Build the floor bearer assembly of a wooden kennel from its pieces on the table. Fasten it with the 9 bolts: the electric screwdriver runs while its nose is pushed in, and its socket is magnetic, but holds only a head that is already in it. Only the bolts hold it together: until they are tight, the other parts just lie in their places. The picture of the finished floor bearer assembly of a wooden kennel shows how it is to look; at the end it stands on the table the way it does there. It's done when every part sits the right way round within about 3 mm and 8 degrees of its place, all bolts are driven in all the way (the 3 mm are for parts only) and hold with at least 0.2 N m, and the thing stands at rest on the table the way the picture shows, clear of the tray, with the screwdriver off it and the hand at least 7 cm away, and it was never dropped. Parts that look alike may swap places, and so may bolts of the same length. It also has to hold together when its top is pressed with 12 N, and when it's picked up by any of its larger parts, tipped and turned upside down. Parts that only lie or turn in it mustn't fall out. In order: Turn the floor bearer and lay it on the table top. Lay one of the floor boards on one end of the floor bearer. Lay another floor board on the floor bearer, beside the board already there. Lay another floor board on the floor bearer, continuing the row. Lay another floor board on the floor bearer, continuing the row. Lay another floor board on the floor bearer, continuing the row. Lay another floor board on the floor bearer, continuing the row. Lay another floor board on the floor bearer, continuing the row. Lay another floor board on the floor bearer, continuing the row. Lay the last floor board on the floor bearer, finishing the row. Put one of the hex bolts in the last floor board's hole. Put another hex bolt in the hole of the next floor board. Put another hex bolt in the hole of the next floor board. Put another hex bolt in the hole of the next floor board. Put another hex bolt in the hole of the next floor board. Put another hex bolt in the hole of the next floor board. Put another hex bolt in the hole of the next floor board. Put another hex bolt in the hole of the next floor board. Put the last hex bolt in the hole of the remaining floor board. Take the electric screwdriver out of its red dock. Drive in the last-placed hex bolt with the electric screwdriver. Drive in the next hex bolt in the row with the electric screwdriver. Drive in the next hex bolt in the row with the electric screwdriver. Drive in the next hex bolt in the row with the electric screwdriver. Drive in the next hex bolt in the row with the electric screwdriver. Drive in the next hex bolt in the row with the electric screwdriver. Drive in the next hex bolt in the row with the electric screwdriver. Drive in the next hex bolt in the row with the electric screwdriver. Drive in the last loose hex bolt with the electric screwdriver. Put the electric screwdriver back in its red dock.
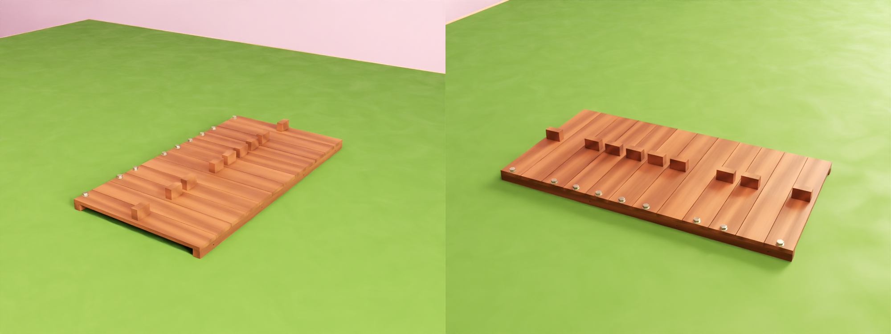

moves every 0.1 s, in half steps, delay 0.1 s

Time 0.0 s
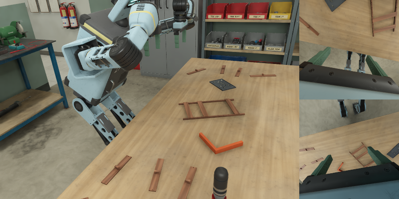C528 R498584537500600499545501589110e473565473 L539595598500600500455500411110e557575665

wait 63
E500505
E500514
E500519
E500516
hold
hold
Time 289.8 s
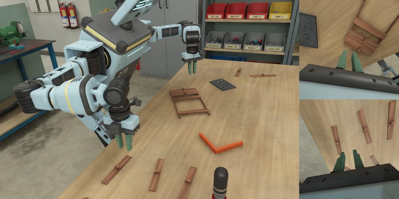C528 R466633419500600500588501452025e393585439 L556636592500600500405500468017e556588667

R437530420500548500500 L557462561501472502500
R439532419498548501500 L550468551502476499500
R439534419498548501500 L539476537501482497500e483486524
R439538419498548501500 L526486525500486500500
R440538421498546501500 L514492515
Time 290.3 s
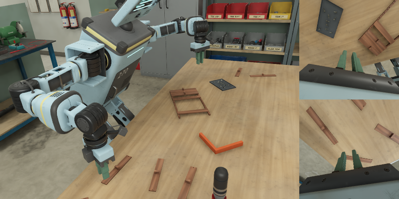C528 R449642397500600501558501419020e387585442 L569628605500600500415500448017e549585678

R441538422500546500500
R449542434499540498500
R460544448497530499500
R478540469498518501500
R494532487
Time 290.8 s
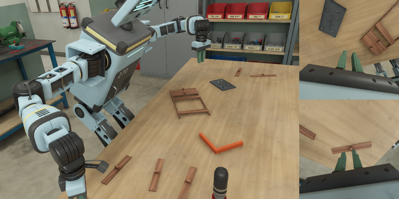C528 R436653380500600500526500403020e389586441 L570627606500600500416500446017e548584680

R501522497
hold
hold
hold
hold
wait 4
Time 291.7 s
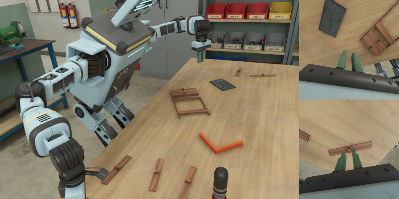C528 R436657379500600500525500403020e391587440 L570627606500600500416500446017e548584679

hold
R500508500
R499522498
R498528496
R498526496500502500500
R501522497
R500520500
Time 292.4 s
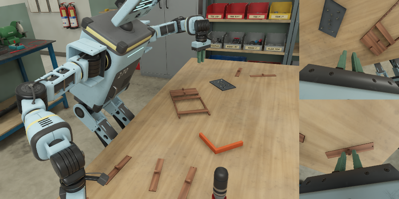C528 R435661379500600500524500403020e392587440 L570627606500600500416500446017e548584679

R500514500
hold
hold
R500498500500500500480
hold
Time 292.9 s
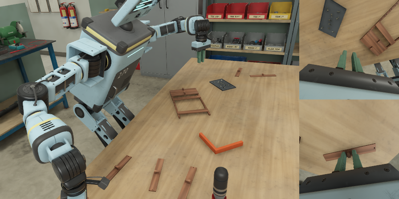C528 R435664379500600500524500403020e393588439 L570627606500600500416500446017e548584679

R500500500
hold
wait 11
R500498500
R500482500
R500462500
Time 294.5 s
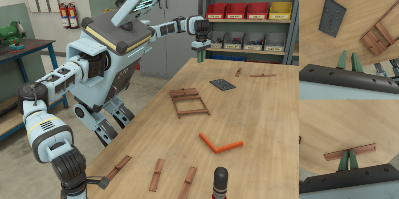C528 R435664379500600500524500403007e393588439 L570627606500600500416500446017e548584680

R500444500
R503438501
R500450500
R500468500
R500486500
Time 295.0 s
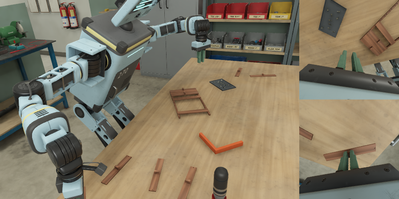C528 R435650379500600500524500403007e390586441 L570627607500600500416500446017e548584680

R500496500
hold
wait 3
B501502500
B502506500
B502511500
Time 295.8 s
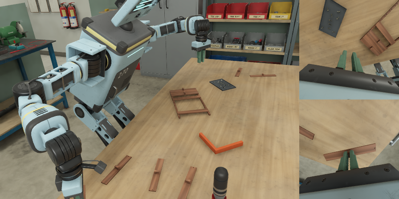C528 R436650379500600500524500403007e390586441 L570627607500600500416500446017e549584680

B503515500
B505519500
B506523500
B507527500
B507530500
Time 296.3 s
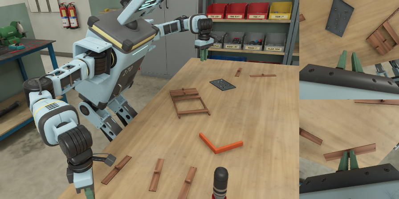C528 R441650385500600500524500403007e396586448 L576627613500600500416500446017e554584686

B508533500
B508534499
B509536499
B509537500
B510538500
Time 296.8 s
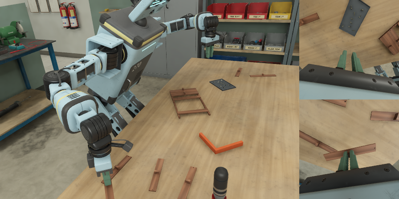C528 R454650401500600500524500403007e408586462 L589627629500600500415500447017e566584700

B510538500
B509538500
B509537500
B509536500
B508534500
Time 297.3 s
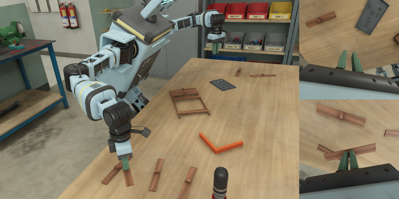C528 R468649417500600500524500403007e421586477 L603627645500600500415500447017e580584716

B508531500
B507528499
B506525499
B505522500
B504518500
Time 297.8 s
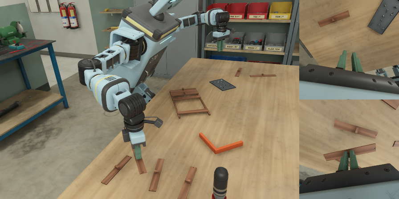C528 R477649428500600500524500403007e432586490 L613627656500600500415500447017e591584729

B503513500
B503509500
B502505500
hold
hold
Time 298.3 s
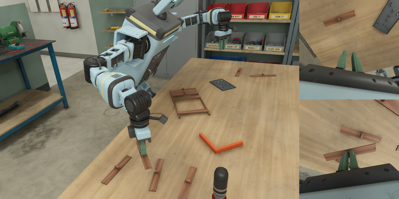C528 R482649433500600500524500403007e437586495 L617627661500600500415500447017e596584734

hold
hold
hold
hold
hold
hold
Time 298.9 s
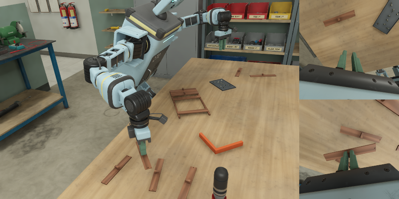C528 R482649433500600500524500403007e437586495 L617627661500600500415500447017e596584734

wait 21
R504500507500498500500
R510498524500492500500
R519496546501486497500
R529494570503480496500
R536492585503476496500
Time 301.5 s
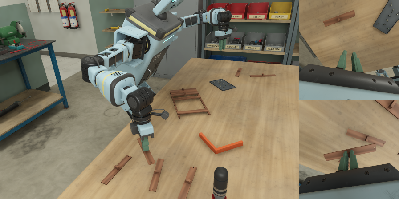C528 R485649440501600500531500405007e434585497 L617627661500600500415500447017e596584734

R540492592503474496500
R541492594503472496500
R540492596504472495500
R540492596504472495500e485502510
R541492594504474495500
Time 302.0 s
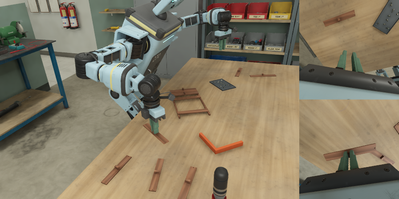C528 R495647465504600503553500415007e427582501 L617627661500600500415500447017e596584734

R543494593504472495500
R544496592503472496500
R544500595503472496500
R542498595505472497500
R541498594505474497500
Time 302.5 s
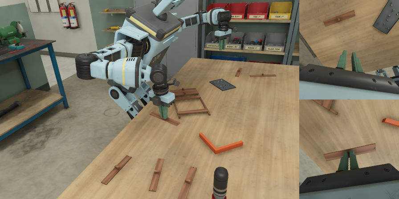C528 R507646490506600506573500432007e427583501 L617627661500600500415500447017e596585734

R541500594505472497500
R540500592505472497500
R541502594504472498500
R541502594504474498500
R544504595505474497500e571516473
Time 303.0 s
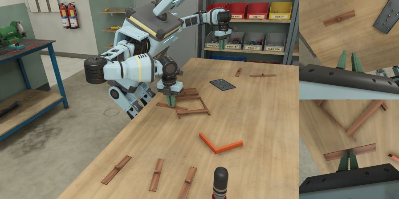C528 R518646516505599511588500453007e437586495 L617627661500600500415500447017e596585734

R543506593505472497500
R543510593505472497500e593518475
R541512594504472500500 Le502508499
R544502599504472498500e616520486
R544504599504472498500
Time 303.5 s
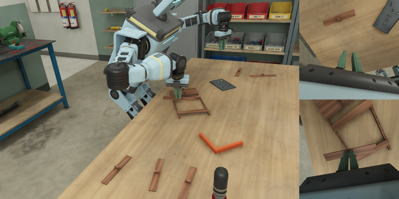C528 R529648540503599516597501477007e460592488 L617627661500600500415500447017e596585734

R539516595506472499500
R540512587506474499500
R536512585504476500500
R530514572504480498500
R521524550504486498500
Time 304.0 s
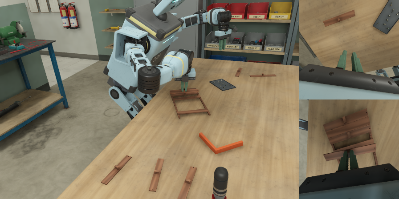C528 R539651565499598520600501501007e492599491 L617627661500600500415500447017e596584734

R512530528502492499500
R505530511
R501522502e499504503
hold
hold
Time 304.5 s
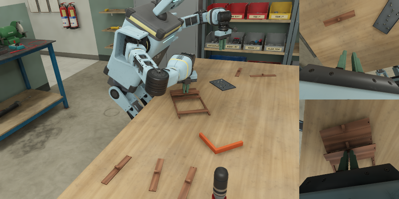C528 R542658570499598521600500506007e500604494 L617627661500600500415500447017e596584734

hold
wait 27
R501502502
R501508502500498500500
R501514502
R500514500
